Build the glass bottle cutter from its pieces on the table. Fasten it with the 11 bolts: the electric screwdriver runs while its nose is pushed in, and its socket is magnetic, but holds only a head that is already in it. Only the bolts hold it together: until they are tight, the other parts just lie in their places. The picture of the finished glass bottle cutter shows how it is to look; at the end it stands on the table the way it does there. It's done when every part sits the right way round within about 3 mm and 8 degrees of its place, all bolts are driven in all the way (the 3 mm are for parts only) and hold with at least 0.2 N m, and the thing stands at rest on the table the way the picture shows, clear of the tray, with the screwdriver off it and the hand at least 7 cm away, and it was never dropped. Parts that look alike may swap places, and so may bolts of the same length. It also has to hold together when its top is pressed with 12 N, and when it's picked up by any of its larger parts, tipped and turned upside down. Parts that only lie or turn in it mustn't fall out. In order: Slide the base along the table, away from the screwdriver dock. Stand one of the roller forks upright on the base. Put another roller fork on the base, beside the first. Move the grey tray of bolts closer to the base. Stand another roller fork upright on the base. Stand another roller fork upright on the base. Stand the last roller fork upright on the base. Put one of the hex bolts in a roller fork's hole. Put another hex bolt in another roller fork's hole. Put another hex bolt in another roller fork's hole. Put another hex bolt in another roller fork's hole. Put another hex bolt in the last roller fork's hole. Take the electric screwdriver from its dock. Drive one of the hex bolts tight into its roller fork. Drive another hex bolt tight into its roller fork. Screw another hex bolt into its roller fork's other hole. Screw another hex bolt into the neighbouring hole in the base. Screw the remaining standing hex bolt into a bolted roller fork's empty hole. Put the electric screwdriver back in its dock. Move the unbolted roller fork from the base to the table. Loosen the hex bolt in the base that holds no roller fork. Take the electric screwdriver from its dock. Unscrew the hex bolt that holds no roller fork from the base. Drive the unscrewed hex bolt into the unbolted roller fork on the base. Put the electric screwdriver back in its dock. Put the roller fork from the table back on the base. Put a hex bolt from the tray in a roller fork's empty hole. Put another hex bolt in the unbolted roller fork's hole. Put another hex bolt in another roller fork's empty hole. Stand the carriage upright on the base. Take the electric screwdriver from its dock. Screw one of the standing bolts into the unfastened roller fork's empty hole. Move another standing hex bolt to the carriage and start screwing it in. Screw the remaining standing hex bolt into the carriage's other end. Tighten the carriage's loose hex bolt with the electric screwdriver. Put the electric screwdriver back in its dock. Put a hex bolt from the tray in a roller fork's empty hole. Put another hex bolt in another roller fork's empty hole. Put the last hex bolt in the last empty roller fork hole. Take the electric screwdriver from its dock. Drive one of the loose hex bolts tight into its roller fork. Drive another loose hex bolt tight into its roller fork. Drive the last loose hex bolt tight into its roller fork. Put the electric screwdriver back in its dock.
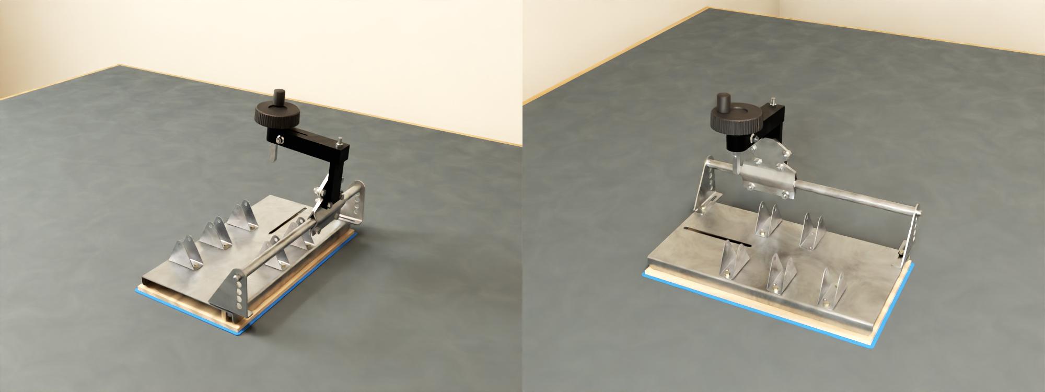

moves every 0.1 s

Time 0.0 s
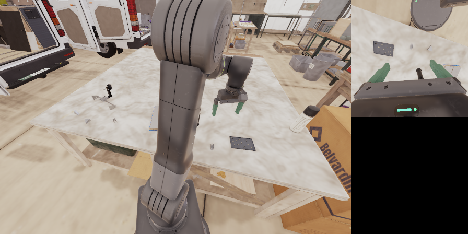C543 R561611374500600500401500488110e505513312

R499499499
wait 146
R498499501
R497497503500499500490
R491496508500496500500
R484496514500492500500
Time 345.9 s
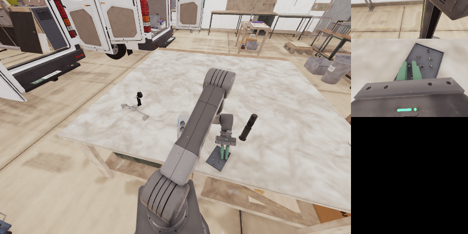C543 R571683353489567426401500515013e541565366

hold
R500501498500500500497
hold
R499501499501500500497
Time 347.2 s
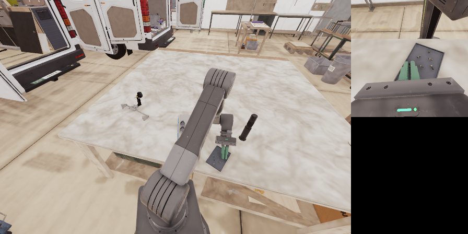C543 R571683352489566426401500515006e541565366

R498495499
R498490500501499500500
R498486503504497499500
R498486506507493499500
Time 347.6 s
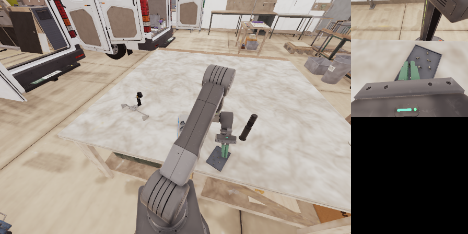C543 R571679353492569428401500512006e539562364

R497489510511489499500
R496492514514487500500
R495494517516485501500
R494495518517484501500
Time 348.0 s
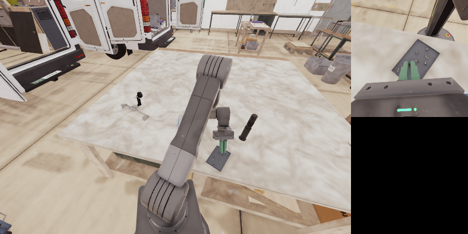C543 R569676360504582444400499491006e532551360

R494495518518484502500
R493495518518484503500
R493494519517485504500
R492494520516484505500
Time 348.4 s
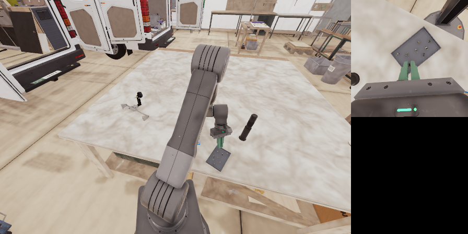C543 R567674368510594468405500468006e526542354

R491495519516484506500
R489495519516484508500
R489495519516484509500
R489495519515484509500
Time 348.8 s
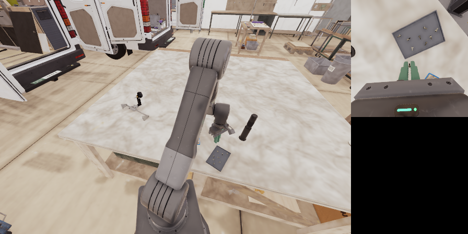C543 R563672377504600492416499446006e524536348

R489496519515484510500
R489496519514484511500
R489497517513483512500
R488497516512483513500
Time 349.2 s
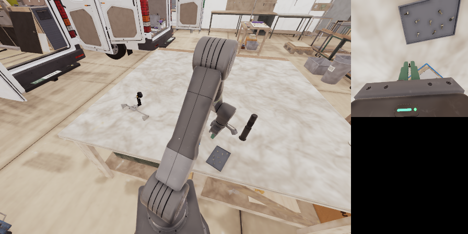C543 R559671384490599509429499429006e526535345

R488496517512483514500
R487496518511484514500
R486497518510484515500
R485498516509484516500
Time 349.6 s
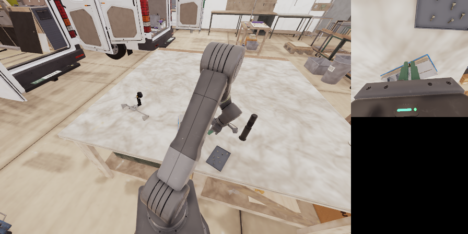C543 R553670393464591520451499413006e532539346

R486498515508484516500
R487498514507484516500
R487499514506484516500
R487499514505484517500
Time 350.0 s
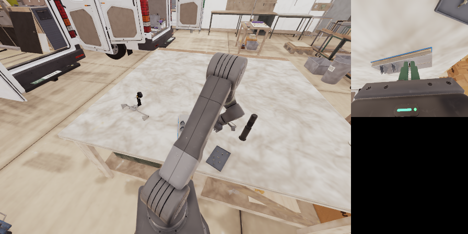C543 R547670399439578516473499404006e539547352

R487499513504484517500
R489500511503486515500
R490502509502489512500
R491504506501492508500
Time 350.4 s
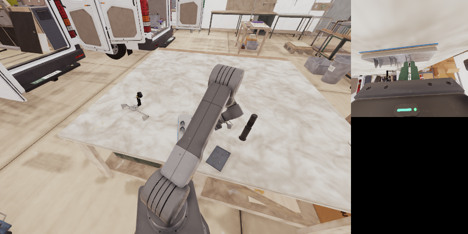C543 R543670404423564506492499400006e544559359

R493504502501496504500
R496502500500499502500
R498500499500500501500
hold
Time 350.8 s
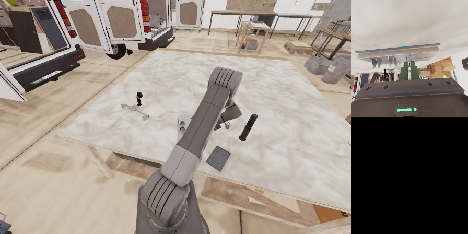C543 R541672405421561504494500400006e544563361

hold
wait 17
R498502499
R496505499
R495510500
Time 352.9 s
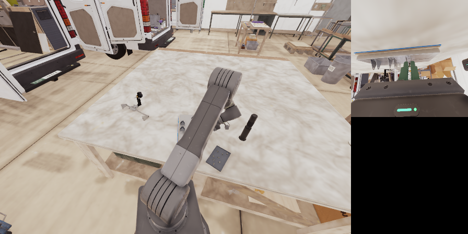C543 R541673405421561504494500400006e544563362

R495513501
R495513501
R495509501
R496506500
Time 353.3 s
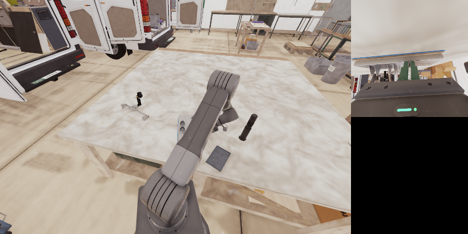C543 R539678405421561504494500400006e544567364

R496503499
R497501500
R498500500
R499501499
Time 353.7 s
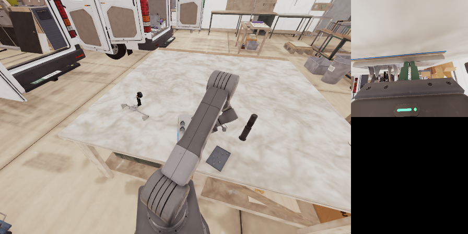C543 R538679406421561504495500400006e544567365

R499501498
R499501497
hold
hold
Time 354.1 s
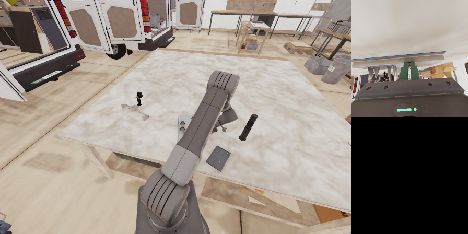C543 R538679405421561504494500400006e544567365

R500500501
R500500501
hold
hold
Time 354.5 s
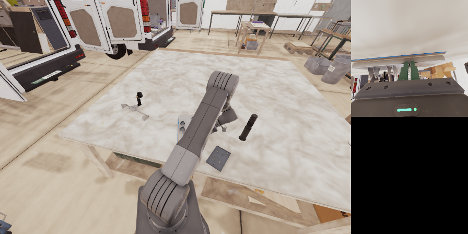C543 R538680406421561504495499400006e544568365

R501500498
hold
R500500500
hold
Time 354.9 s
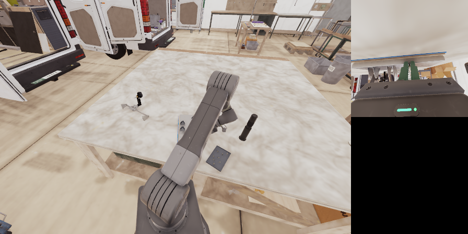C543 R538680405421561504495499400006e544568365

hold
hold
hold
hold
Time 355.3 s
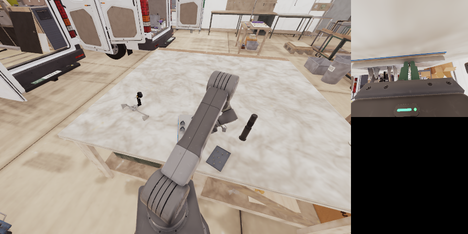C543 R538680406421561504495499400006e544568365

hold
hold
hold
hold
